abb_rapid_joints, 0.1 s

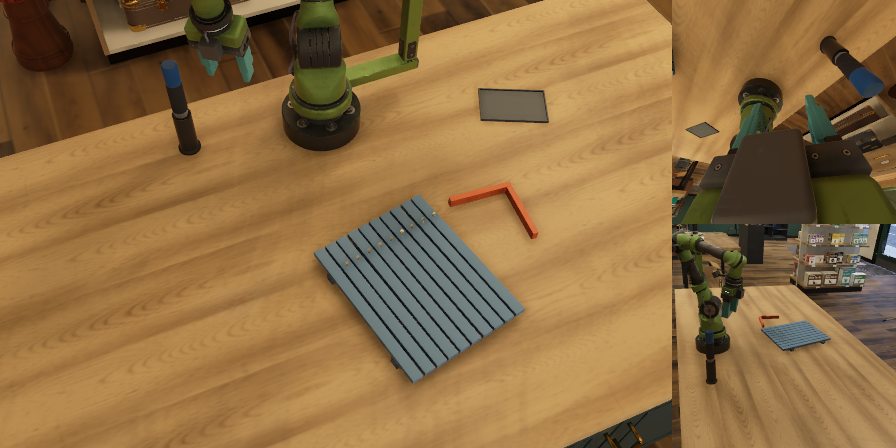R joints 18 -27 -37 121 -53 112 -47, 51 -192 269, -11 13 -99, -62 -78 -3, 58. Camera 1026 -385 1171, -53 22 -82, 38 92 -1
MoveAbsJ [18.4,-26.9,-36.7,120.9,-52.5,111.5,-47.4], vmax, fine, tool0;
g_MoveTo 58.3;

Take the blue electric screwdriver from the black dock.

MoveAbsJ [23.8,-26.0,-43.3,118.8,-51.2,105.5,-39.5], vmax, fine, tool0;
